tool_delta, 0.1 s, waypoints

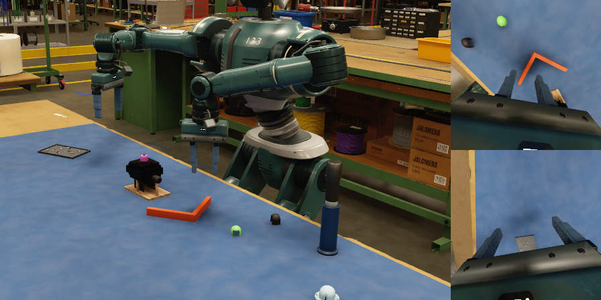R -354 438 1805, 0 100 0, -37 0 -93, 104. L -42 483 1402, -1 100 1, -100 -1 7, 40. Base. Camera 1377, 1 30 96, 100 -2 0

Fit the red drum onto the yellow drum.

R501500500500501500500 L557446529501501499500 B501501500
